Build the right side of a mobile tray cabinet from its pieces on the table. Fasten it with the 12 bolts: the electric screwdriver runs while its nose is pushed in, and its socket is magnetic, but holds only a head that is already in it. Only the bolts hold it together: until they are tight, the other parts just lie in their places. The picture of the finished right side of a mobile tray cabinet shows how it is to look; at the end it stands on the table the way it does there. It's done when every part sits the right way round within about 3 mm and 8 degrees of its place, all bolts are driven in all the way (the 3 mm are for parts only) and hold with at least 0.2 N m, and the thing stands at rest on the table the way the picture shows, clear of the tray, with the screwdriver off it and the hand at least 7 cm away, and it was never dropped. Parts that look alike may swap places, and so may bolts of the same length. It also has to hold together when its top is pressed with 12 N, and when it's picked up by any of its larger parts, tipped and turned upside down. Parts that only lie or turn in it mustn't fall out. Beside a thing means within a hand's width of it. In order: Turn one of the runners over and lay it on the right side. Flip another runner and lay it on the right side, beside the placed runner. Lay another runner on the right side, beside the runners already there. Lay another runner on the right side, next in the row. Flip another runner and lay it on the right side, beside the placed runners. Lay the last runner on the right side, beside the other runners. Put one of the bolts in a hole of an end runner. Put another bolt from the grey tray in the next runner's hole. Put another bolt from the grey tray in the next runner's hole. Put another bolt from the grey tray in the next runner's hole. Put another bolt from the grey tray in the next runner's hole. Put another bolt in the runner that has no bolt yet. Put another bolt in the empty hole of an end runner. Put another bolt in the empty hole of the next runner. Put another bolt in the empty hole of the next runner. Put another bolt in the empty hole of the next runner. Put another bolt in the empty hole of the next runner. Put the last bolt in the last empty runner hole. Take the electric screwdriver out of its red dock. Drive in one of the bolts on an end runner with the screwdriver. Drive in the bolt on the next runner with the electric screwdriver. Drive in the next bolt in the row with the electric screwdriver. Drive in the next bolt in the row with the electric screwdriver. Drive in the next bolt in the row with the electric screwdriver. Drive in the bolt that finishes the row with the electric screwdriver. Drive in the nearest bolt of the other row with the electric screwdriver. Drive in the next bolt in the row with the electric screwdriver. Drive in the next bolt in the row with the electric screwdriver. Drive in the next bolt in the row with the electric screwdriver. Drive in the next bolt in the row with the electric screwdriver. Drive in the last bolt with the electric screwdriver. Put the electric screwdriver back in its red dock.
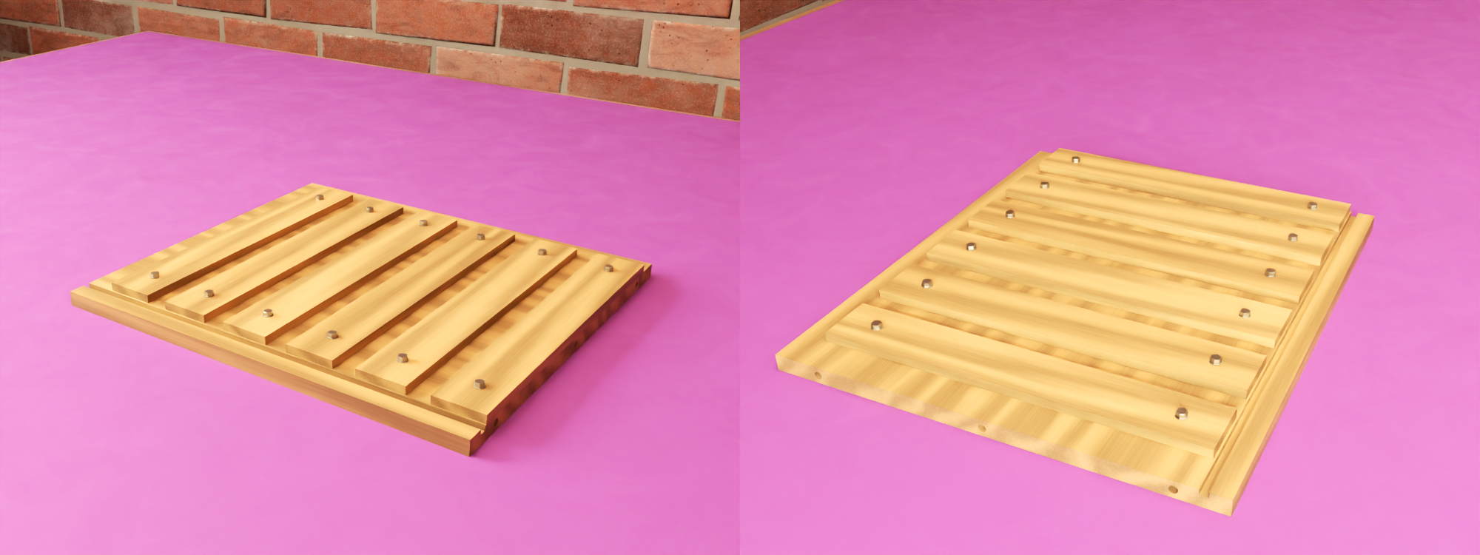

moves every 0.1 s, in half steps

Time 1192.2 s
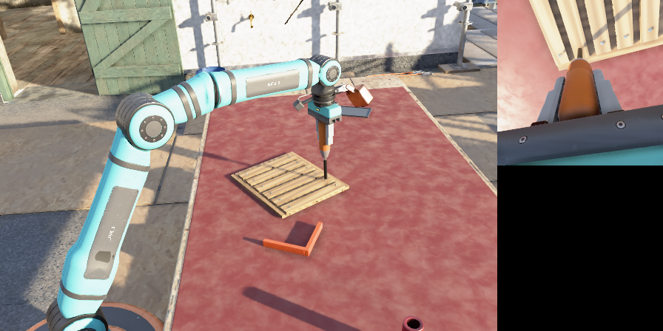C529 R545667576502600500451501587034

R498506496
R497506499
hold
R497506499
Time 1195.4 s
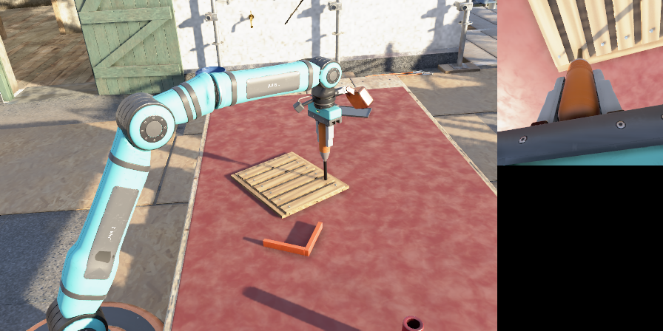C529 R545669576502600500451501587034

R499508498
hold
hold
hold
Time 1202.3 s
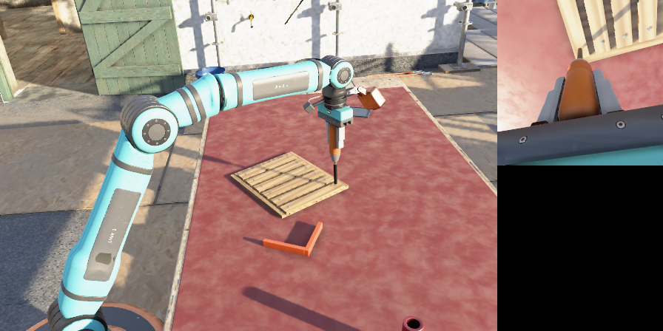C529 R552666566502600499452502587034

R496502497
R496502497
R496502497
hold
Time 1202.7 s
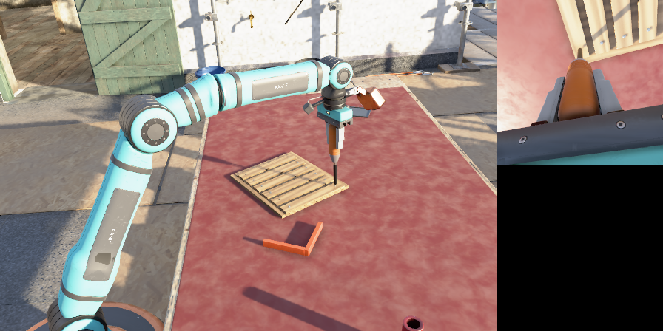C529 R552666566502600499452502587034

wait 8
R499502498
R499504498
R499508498
hold
R497508499
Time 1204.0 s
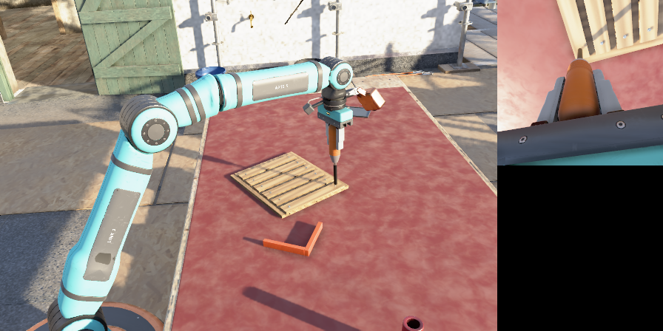C529 R552667566502600499452502587034

hold
R497508499
hold
R497506499
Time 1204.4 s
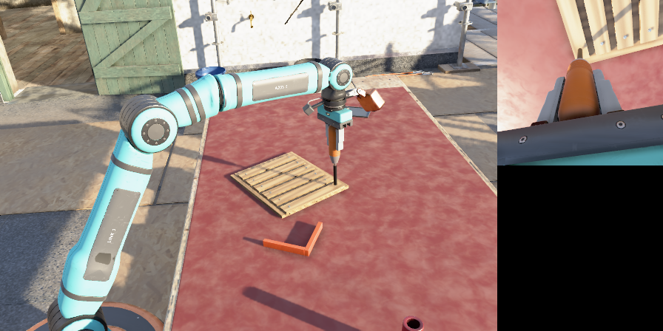C529 R552667566502600499452502587034

R499508498
hold
R499508498
R497508499
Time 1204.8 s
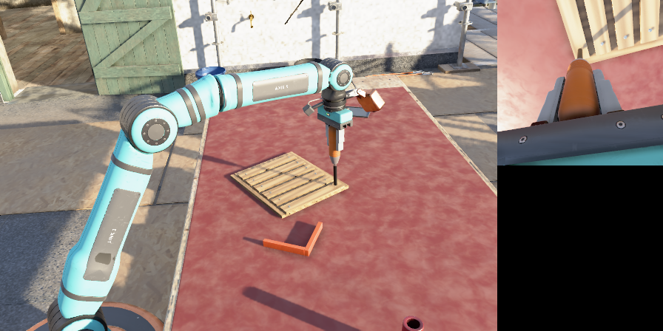C529 R552668566502600499452502587034

hold
hold
hold
hold
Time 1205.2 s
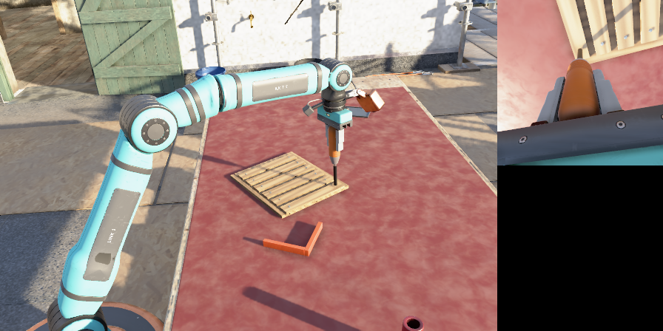C529 R552668566502600499451502587034

hold
hold
hold
hold
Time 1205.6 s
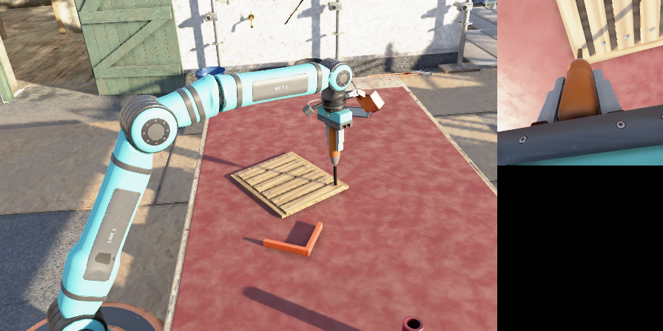C529 R552668566502600499451502587034

hold
hold
R498506496
R498508496
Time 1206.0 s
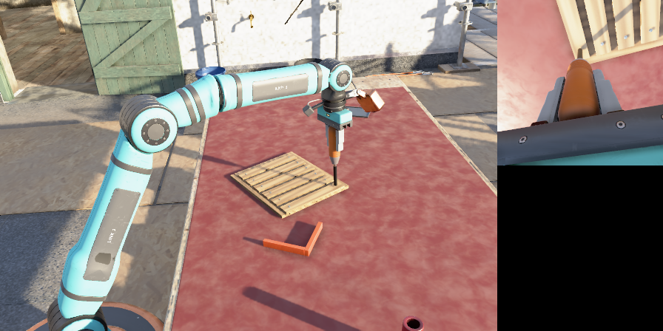C529 R552668566502600499451502587034

hold
R497508499
R497508499
hold
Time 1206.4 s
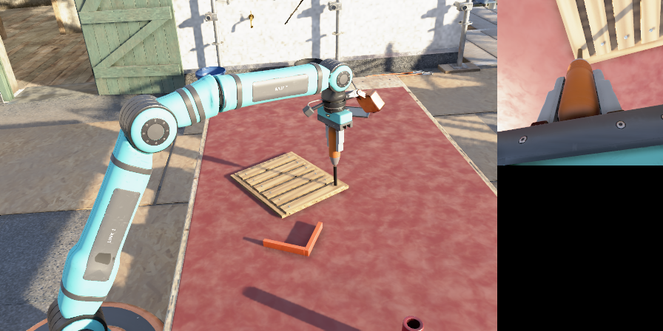C529 R552668566502600499451502587034

R497510499
hold
hold
hold
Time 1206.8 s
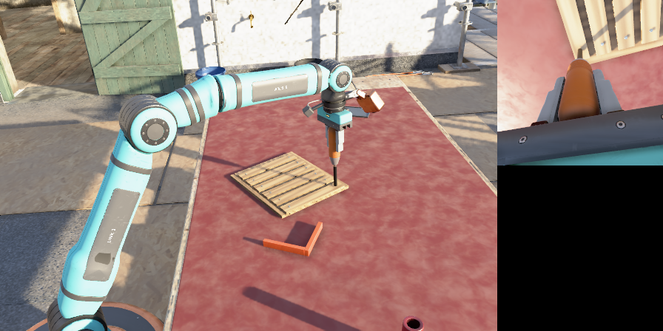C529 R552669566502600499451502587034

hold
hold
hold
hold
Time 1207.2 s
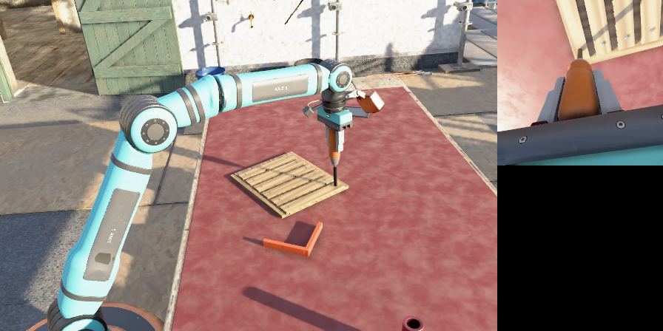C529 R552669566502600499451502587034

R499510498
hold
hold
R497508499
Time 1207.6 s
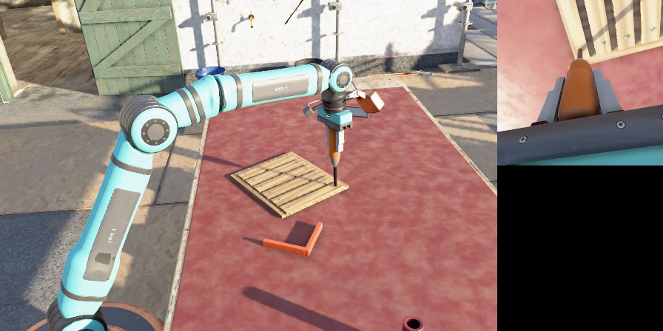C529 R552669566502600499451502587034

hold
hold
hold
hold
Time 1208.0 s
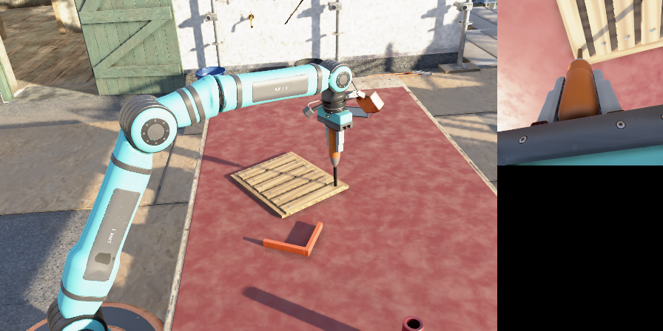C529 R552669566502600499451502587034

hold
hold
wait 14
R500508496504500503500
R504506489508500507500
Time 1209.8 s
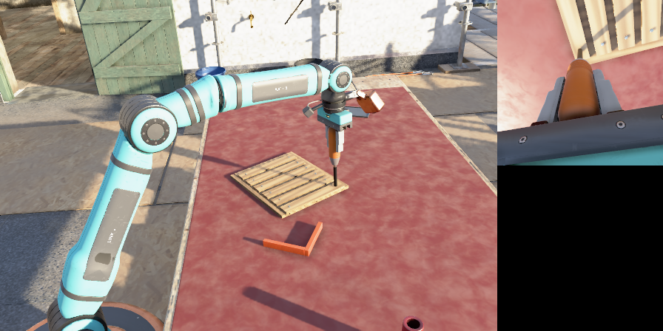C529 R552669566502600499451502587034

R510506479516500510500
R515504468528500515500
R519504457534500519500
R523506451540500523500
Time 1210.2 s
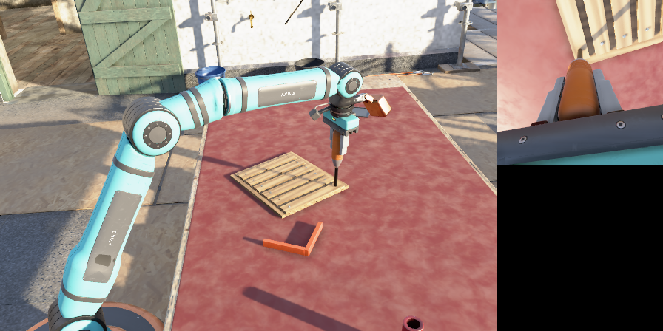C529 R554669562495599511452488587034

R522504449537500522500
R520498455531498518500
R514484464520498513500
R507462474504500504500
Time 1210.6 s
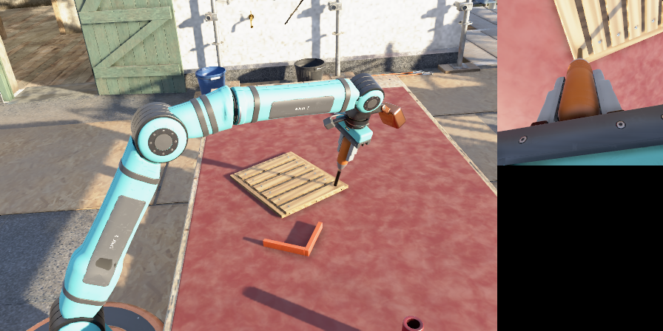C529 R558670555485594530454466582034

R502438486491500495500
R497416499478500486500
R492410511466500481500
R484410517461500479500
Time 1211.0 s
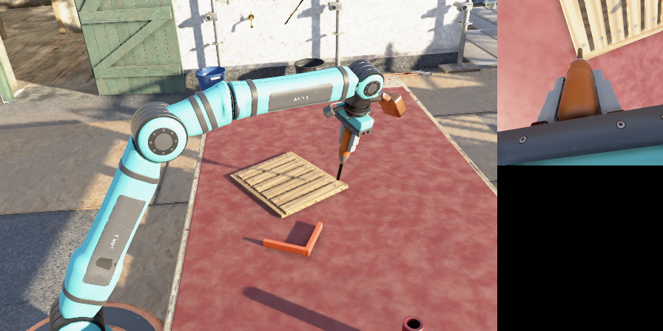C529 R558660555489597522453476585034

R479420517461500479500
R479438512467500483500
R484458508475500486500
R491476504485500492500
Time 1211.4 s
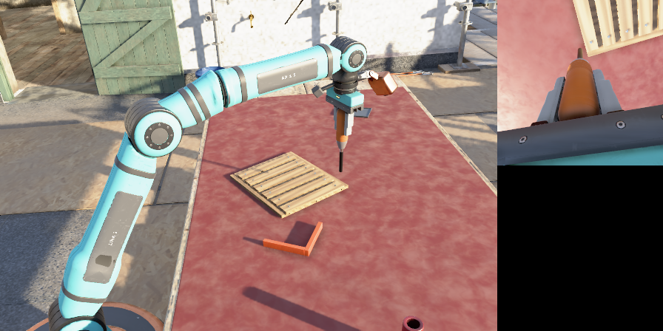C529 R555649557499600503452497587034

R494486501491500495500
hold
hold
hold
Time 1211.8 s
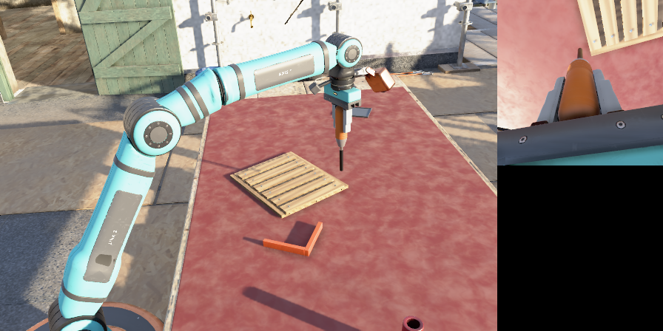C529 R555648557501600499452501587034

hold
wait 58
R499494489
R498494474
R500492446
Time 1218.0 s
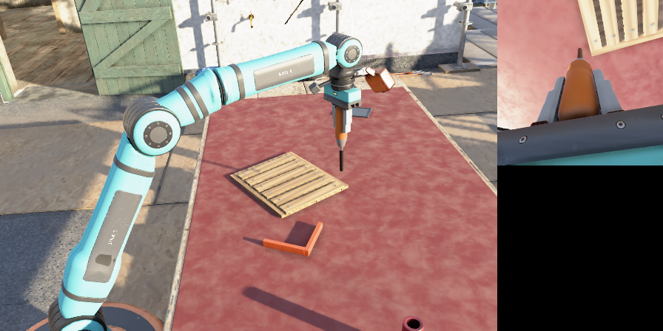C529 R555648557501600499452501587034

R501488415
R503484385
R506484363
R507482352
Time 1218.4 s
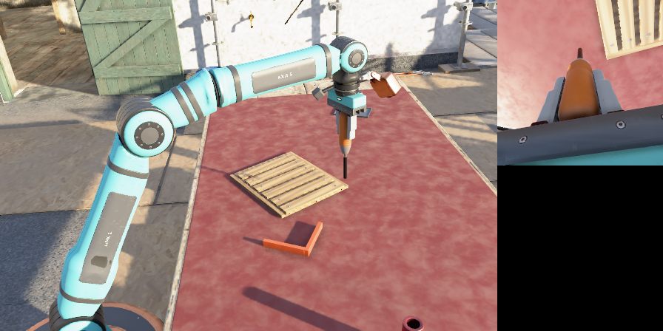C529 R555647544501600499452501587034

R507480347499498498500
R506478345
R504480344
R504482346
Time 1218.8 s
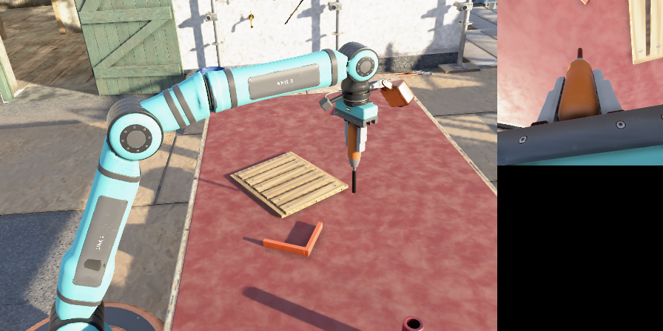C529 R557645518501600499451501587034

R503478352
R503480356500498500500
R504482358
R504486358
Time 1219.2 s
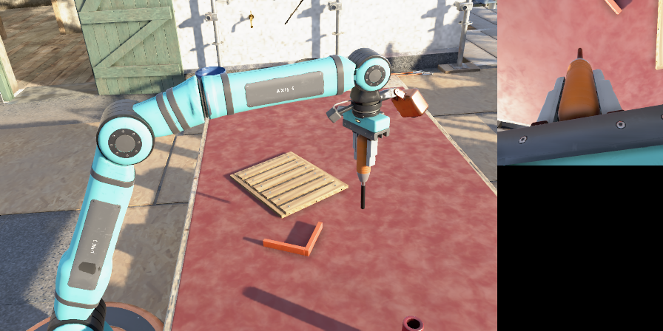C529 R558643495501600499450501587034

R506486359
R508484358
R511482359498498501500
R510480357
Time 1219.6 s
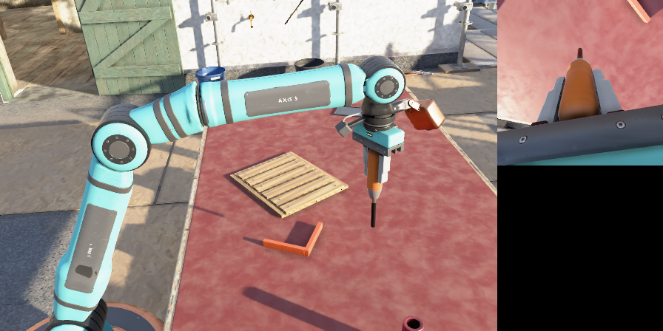C529 R560641476501600499450501587034

R505480357
R504480353
R502484350
R502484345
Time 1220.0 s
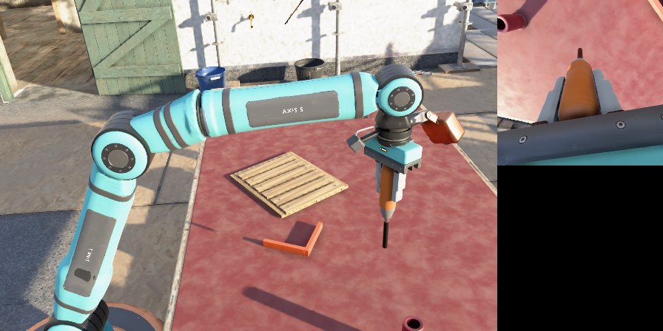C529 R561639451500600499449501586034

R498484343
R497484345500498500500
R499484349
R504492358
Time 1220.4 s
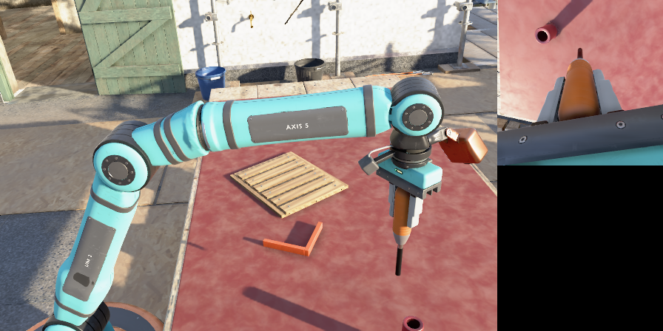C529 R562637430500600499449501586034

R508500371
R508516394
R504536422
R501556453
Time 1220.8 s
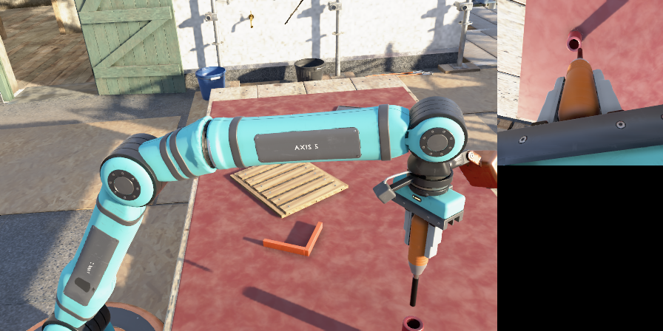C529 R563639408500600500449500586034

R499574480
R497584495
R495588503
R495586503
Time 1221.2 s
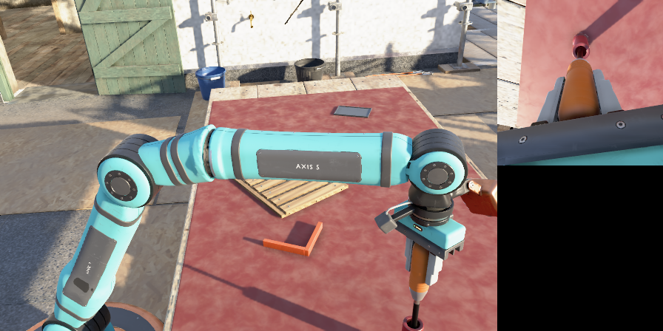C529 R563652405500600499448501586034

R496582504
R497568504
R499550503
R498530501
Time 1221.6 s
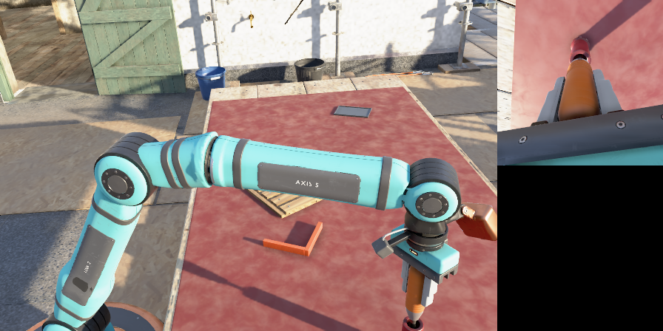C529 R563664406500600499448501586034

R498514501
hold
R500498500
hold
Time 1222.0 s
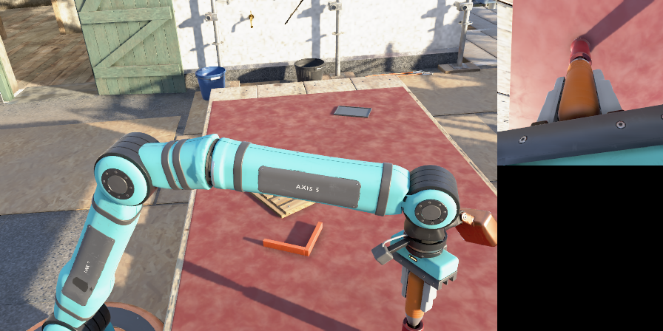C529 R563667405500600499448501586034

hold
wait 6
R497498504
R496502504
R495506503
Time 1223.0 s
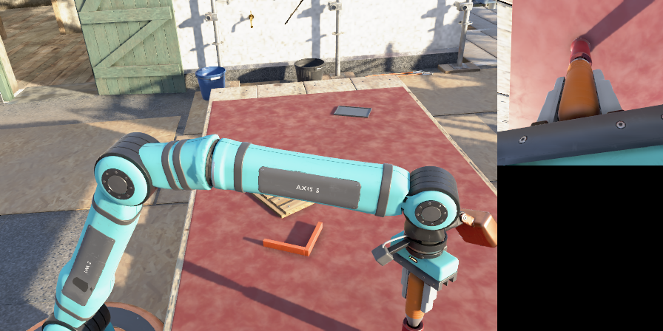C529 R563668405500600499448501586034

R498508501
R499508498
R500510500
R498508501
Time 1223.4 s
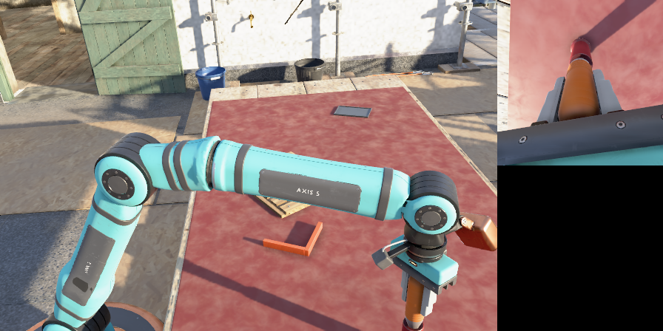C529 R563670405500600500448500586034

R496508500
R496508500
R496508497
R498494501500500500500
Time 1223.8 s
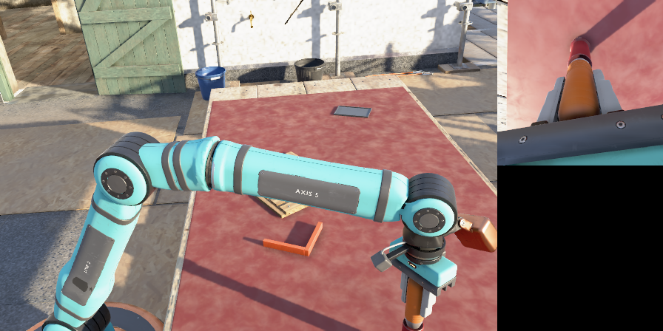C529 R563671406501600500448501585034

R497492499498500501500
hold
hold
hold
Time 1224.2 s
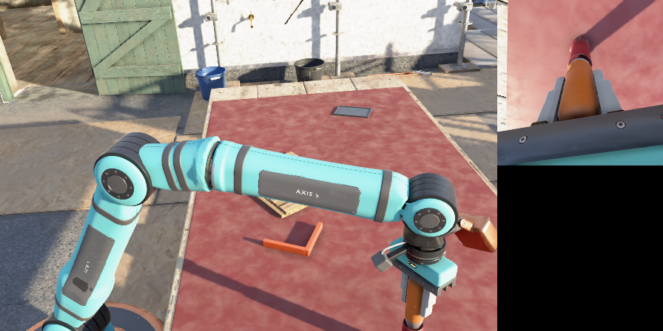C529 R563670406501600500448500585034

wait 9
R496494497
hold
R496496497496500502516
hold
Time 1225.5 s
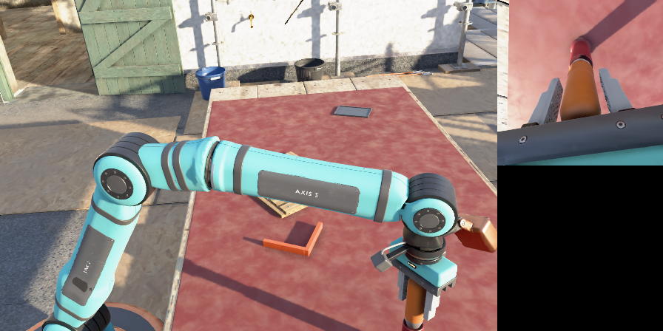C529 R563670405501600500448501586050

hold
hold
R498498501500500500506
R498496501
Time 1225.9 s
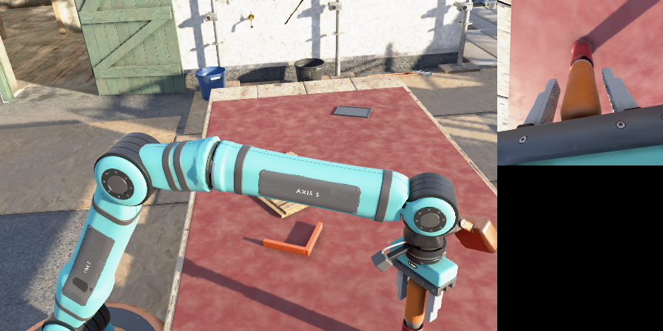C529 R563670405500600499448501586056

R498490501
R498466501
R497438499
R497408499
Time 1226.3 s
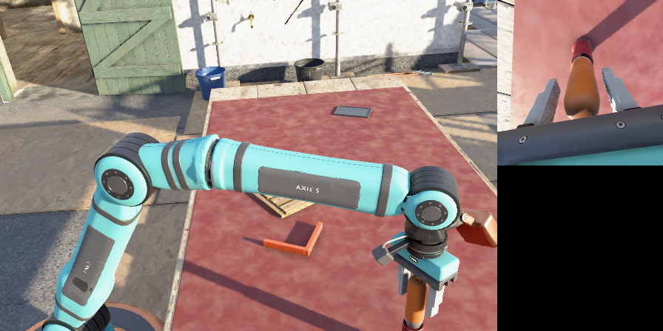C529 R563665405500600499448501586056

R496392500
R496384500
R496384500
R496396500
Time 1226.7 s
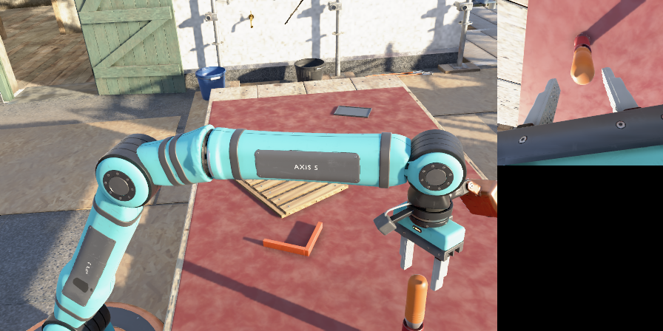C529 R563648404500600499448501586056

R496416502
R495442503
R497462504
hold
